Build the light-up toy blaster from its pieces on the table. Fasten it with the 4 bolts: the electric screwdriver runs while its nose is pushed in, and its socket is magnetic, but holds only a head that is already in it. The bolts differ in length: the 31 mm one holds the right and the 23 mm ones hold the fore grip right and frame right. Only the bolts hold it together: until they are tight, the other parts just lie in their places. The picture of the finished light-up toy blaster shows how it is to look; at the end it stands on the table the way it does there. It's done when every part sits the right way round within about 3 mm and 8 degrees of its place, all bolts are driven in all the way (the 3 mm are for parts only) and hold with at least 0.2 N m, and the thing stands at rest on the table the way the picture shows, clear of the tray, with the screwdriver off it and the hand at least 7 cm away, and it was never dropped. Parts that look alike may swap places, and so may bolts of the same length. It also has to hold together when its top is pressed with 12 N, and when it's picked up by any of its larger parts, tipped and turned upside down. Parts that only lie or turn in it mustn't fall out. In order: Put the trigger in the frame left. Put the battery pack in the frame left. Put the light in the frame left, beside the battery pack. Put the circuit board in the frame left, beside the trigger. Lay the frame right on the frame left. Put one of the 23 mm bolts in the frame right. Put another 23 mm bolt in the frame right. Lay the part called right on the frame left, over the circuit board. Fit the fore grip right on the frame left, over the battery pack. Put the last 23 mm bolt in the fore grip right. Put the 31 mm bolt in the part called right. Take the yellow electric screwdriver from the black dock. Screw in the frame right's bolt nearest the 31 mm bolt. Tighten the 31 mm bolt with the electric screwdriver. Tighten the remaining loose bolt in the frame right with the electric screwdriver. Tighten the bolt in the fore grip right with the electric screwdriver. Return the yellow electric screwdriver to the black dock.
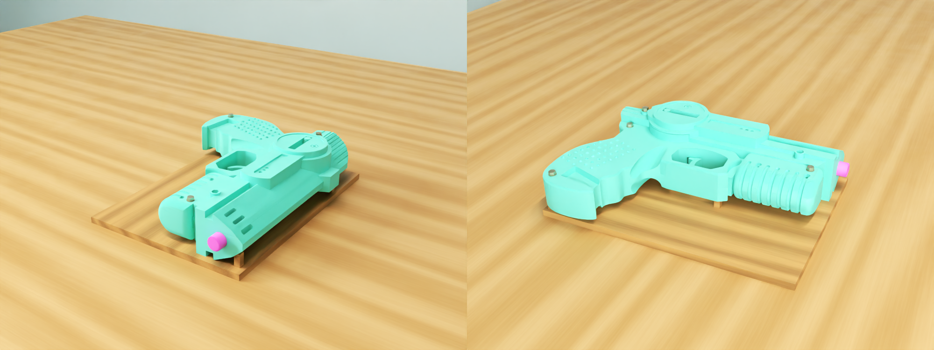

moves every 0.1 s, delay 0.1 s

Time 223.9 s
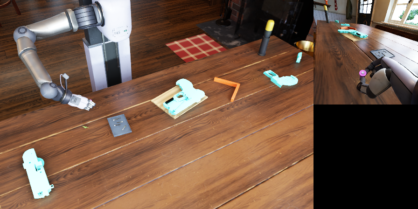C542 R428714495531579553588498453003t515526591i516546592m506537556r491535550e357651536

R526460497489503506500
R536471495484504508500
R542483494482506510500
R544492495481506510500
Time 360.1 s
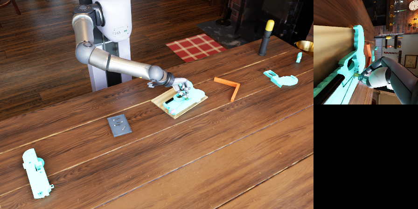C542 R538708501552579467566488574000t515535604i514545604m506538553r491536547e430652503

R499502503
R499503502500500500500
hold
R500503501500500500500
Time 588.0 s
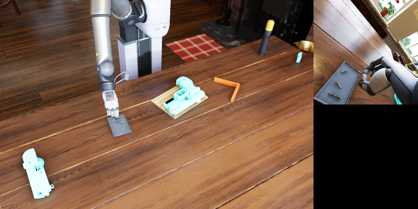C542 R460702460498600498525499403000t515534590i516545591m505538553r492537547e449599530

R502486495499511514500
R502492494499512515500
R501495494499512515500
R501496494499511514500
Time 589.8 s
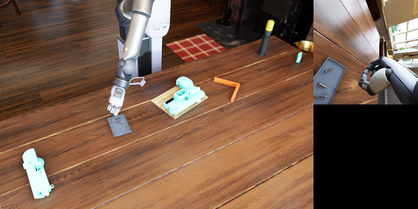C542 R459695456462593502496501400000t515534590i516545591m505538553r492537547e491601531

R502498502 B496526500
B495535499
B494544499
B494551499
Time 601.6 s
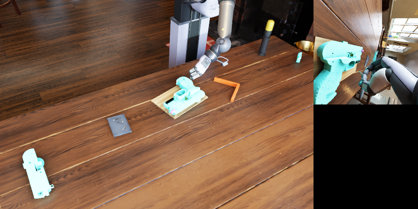C542 R541693517436572526466503406000t515534590i516545591m505538553r492537547e582616590

R505505503500500502500
R510512504501500503500i501496498
R514519506501500504500
R517522506501500505500
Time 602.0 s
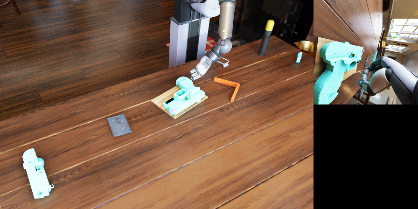C542 R543695517435571526466503406000t515534590i516544591m505538553r492537547e584618590

R515521505501500504500
R512517504501500503500
R507514502
R504511502500500501500t500504499
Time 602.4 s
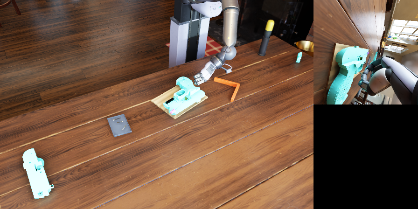C542 R548702519431567527465503406000t515534590i516544591m505538553r492537547e588625590

R501509501
R500506501
R500503501
hold
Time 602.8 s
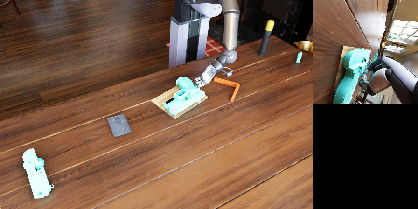C542 R548706519431567528465503406000t515534590i516545591m505538553r492537547e588628589

hold
Rt500503498
hold
hold
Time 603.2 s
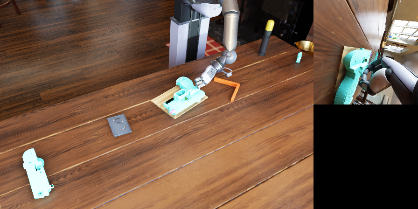C542 R548706519431567527465503406000t515534590i516545591m505538553r492537547e588628589

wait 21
R500500500499501500500
R500501500
R501502501499501500500
hold
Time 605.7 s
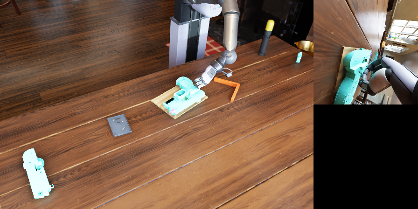C542 R548707519431567528465502406000t515534590i516544591m505538553r492537547e588629589

R501501501
hold
R500501501
hold
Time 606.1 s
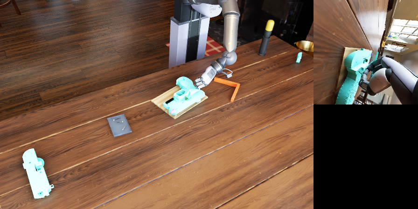C542 R548707519431567528464502407000t515534590i516544591m505538553r492537547e588629589

R500500501501500502500
R500499501501500504500
R501499501502500506500
R502499501503500508500
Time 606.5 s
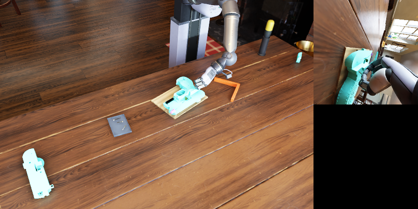C542 R548708519430565528464502407000t515534590i516544591m505538553r492537547e589630588

R502499500504500509500
R502499500504500509500
R502500500504500509500
R502500500503500509500
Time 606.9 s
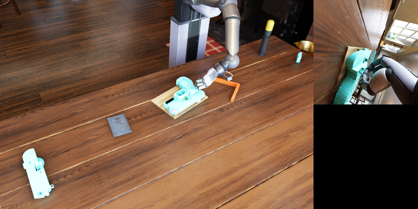C542 R549707519424557531464502407000t515534590i516544591m505538553r492537547e589635588

R502499500503500509500
R501500500504500509500
R502500501504500510500
R502500501504500510500
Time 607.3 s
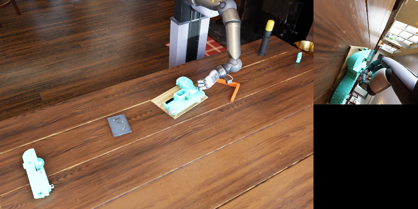C542 R549707518418547533464502407000t515534590i516544591m505538553r492537547e589640587

R502500501504500511500
R502500500503500508500
R501499500502500505500
hold
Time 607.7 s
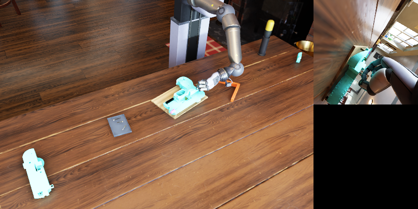C542 R549707518413535535463503407000t515534590i516544591m505538553r492537547e588647586

hold
hold
hold
hold
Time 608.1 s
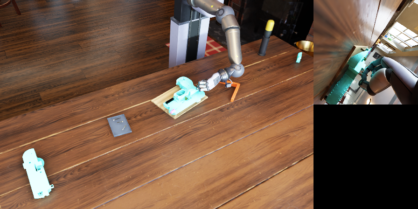C542 R549707518412533536463503407000t515534590i516544591m505538553r492537547e588648586

hold
hold
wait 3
R501499501500500501500
R501500501501500503500
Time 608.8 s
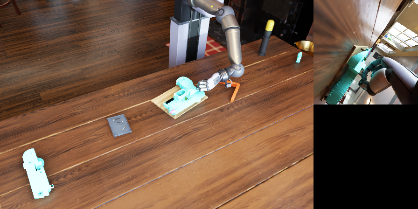C542 R549707518412533536463503407000t515534590i516544591m505538553r492537547e588648586

R501501502502500505500
R501501501
hold
hold
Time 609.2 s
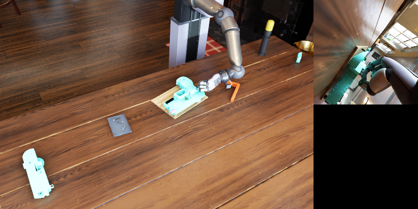C542 R549707518411528536463503407000t515534590i516544591m505538553r492537547e587651586

R500500501
hold
hold
hold
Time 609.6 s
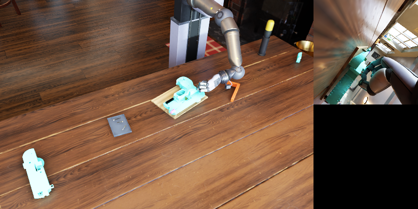C542 R549708518411528536463503407000t515534590i516544591m505538553r492537547e587651586

hold
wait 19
Rt501503498
hold
hold
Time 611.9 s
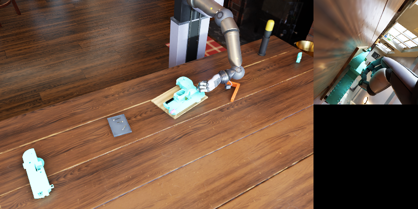C542 R549708518411528536463503407000t515534590i516544591m505538553r492537547e587651586

hold
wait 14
Rt500503499i500497498
Rt500501500i500499500
Rt500499500i500501500
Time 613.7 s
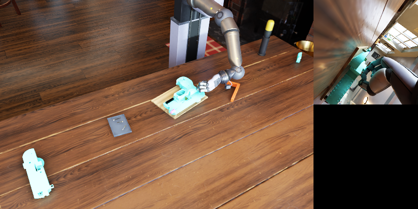C542 R549708518411528536463503407000t515534590i516544591m505538553r492537547e587651586

Rt500498500i500502500
Rt500496500i500504500
Rt500495500i499506500m500499503r500499503
Rt500496500i499505500m500499506r500498505
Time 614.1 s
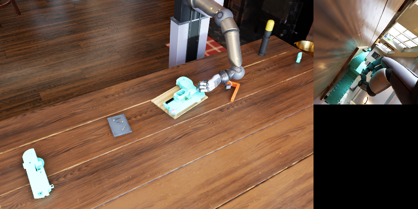C542 R549708518411528536463503407000t515532590i516546591m505538553r492537547e587651586

Rm500498506r500498506
Rt500498500m500500505
Rm500500504r500499503
Rm500500502
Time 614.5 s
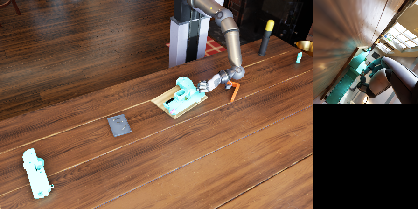C542 R549708518411528536463503407003t515528590i515551591m505536559r492534553e587651586

Rm500500502
Rr500500501
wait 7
R500497501
R500494501
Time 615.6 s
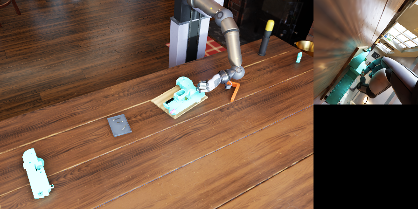C542 R549708518411528536463503407005t515527590i515552591m505536562r492534556e587651586

R500491501499500498500
R499489501498500497500
R498488502497500494500
R497487502497500492500
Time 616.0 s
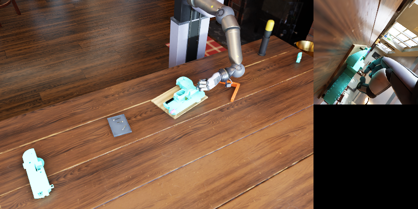C542 R549705518412531536463502407005t515527590i515552591m505536562r492534556e588648586

R496486502496500489500
R494484502494500486500
R493483502493500485500
R493483502493500485500
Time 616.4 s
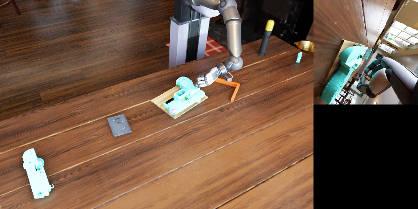C542 R548701518417545533464503407005t515527590i515552591m505536562r492534556e589638588

R495485502494500486500
R496488502495500488500
R497490502496500491500
R498492501497500493500
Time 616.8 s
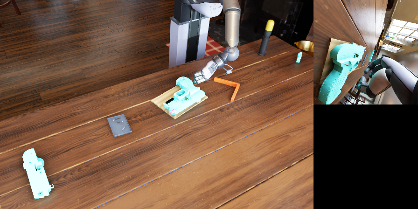C542 R546697518426560530464502407005t515527590i515552591m505536562r492534556e589627590

R499494501498500495500
hold
hold
hold
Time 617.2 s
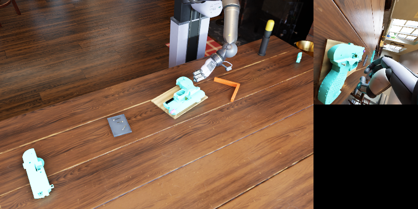C542 R546696518429565528465502407005t515527590i515552591m505536562r492534556e588622590

hold
hold
R500499501
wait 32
R502498502500501500500t500501500
R506497505499505499500t500503499i501497499m500500499r500500499
R511495508498509498500t500506498i501494498m500500497r500500497e498497500
R516493513497513497500t500508497i501493497
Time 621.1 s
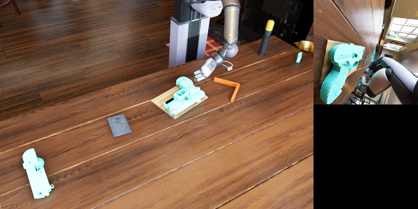C542 R547696519431565530461502408002t515528590i516550591m505536562r492534555e588622590

R520492516497516495500t499498501i499502501m500500501r500500501
R523492518497519495500
R524491518496520494500t500495502
R523490518496521495500
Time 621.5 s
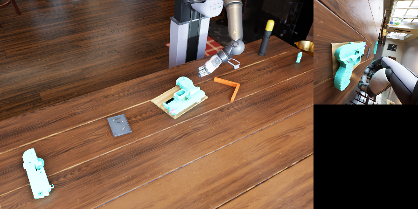C542 R554693525441570540444501417001t514529590i515550591m505536562r492534555e588621591

R521490517495521495500
R519491517495522495500
R518493516495522495500
R516494516495521496500
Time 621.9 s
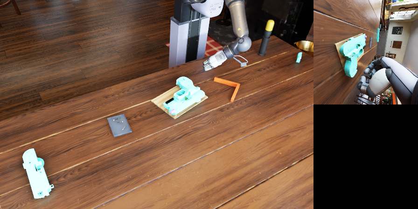C542 R562691531458577549424500435003t515528590i515551591m505536562r492534555e589620592

R515495515494521497500
R514495514494521497500
R513495513494521497500
R511495512494521497500
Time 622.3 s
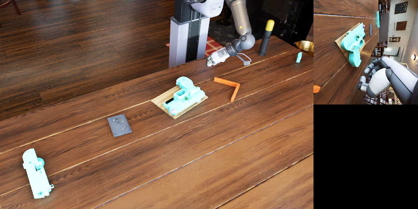C542 R568689536475582552410500457003t515528590i515551591m505536562r492534555e589620592

R510496512493522498500
R509497512493522498500
R508497511493521499500
R507498510494520499500
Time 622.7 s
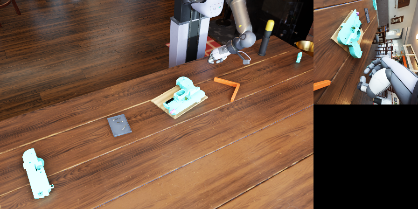C542 R572689540491587549402500482003t515528590i515551591m505536562r492534555e588619592

R505498509494518500500
R504499507495515500500
R503498505496511500500
R502499503498507500500
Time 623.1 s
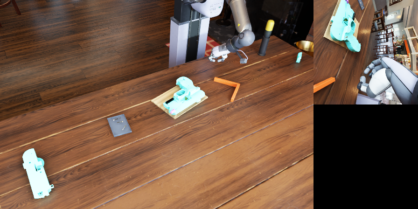C542 R575688542501590544400500503003t515528590i515551591m505536562r492534555e588618592

hold
hold
hold
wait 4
B500497500
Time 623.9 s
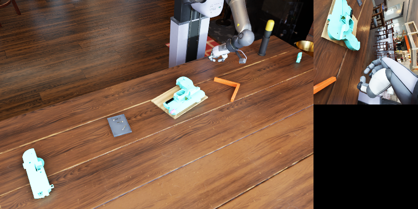C542 R575688543503590543400500507003t515528590i515551591m505536562r492534555e588618592

B501490500
R499499501 B503480500
B504470500
B505461500
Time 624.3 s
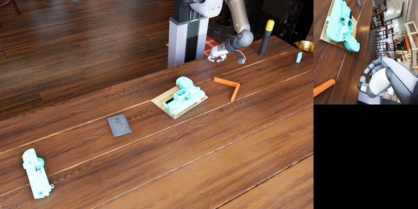C542 R572688541503590543400499507003t515528590i515551591m505536562r492534555e584618590

B506454500
B508447500
B508442500
B508437500
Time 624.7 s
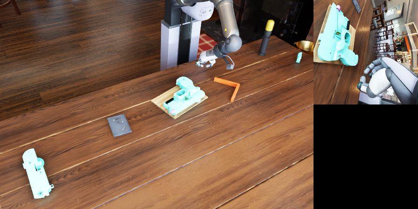C542 R556688529503590543400499507003t515528590i515551591m505536562r492534555e569618578

B509433500
B509431500
B509431500
B509432500
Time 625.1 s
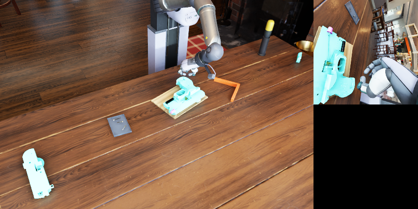C542 R534688511503590543400500507003t515528590i515551591m505536562r492534555e546618560

B509434500
B508438500
B508443500
B507449500
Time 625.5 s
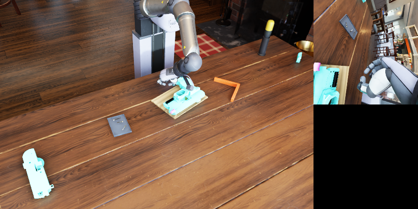C542 R511688493503590543400500507003t515528590i515551591m505536562r492534555e523618543

B506455500
B505463500
B504472500
B502482500
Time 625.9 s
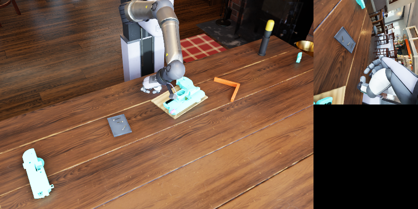C542 R495688481503590543400500507003t515528590i515551591m505536562r492534555e508618531

B501491500
hold
hold
hold
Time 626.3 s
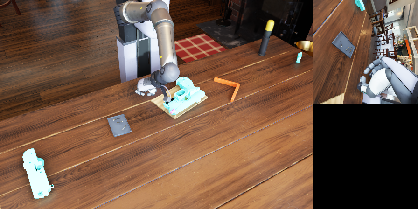C542 R491688478503590543400500507003t515528590i515551591m505536562r492534555e504618528

hold
hold
hold
hold
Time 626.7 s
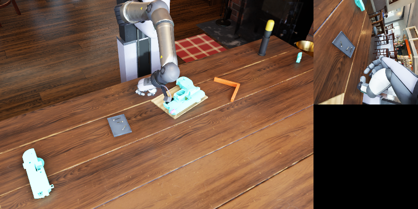C542 R491688478503590543400500507003t515528590i515551591m505536562r492534555e504618528

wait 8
R500499501499503500500
R499500502498506501500
R498501503496511501500
R498502503495515502500
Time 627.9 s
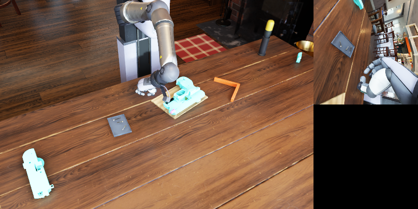C542 R491689478504591541401499512003t515528590i515551591m505536562r492534555e504618527

R498502503494518502500
R497502504493520502500
R497502504493521502500
R497502503493521503500
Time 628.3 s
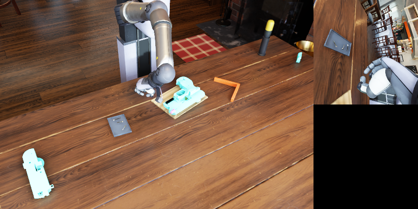C542 R490690479510594533406499534003t515528590i515551591m505536562r492534555e503618527

R496503502494521503500
R495504501494521504500
R492505500494521504500
R490506499494521505500
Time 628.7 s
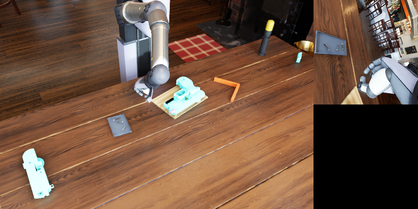C542 R489691479514597522418499557003t515528590i515551591m505536562r492534555e501618526

R488507497495521505500
R486507496495521506500
R485508495496522506500
R484509495496522506500
